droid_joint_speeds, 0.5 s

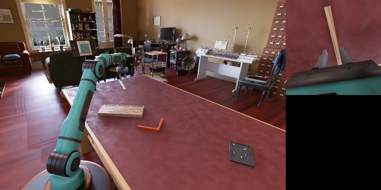R joints -9 39 56 0 84 -32, 1016 152 71, 0 0 -100, -65 76 0, 40. Base. Camera -422 -685 578, 85 36 -38, 39 -92 0

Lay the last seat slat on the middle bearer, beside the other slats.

[0.00, 0.00, 0.00, 0.00, 0.00, 0.00, 0.64, 0.033, 0.052, 0.001]
